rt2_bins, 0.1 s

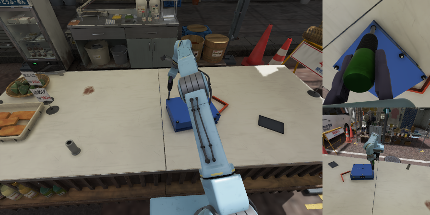R 794 71 264, 12 23 -97, 92 -40 2, 30. Base. Camera 20 180 806, 69 -4 -72, -6 -100 0

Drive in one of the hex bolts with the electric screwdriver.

0 128 128 128 128 128 128 253 128 128 128
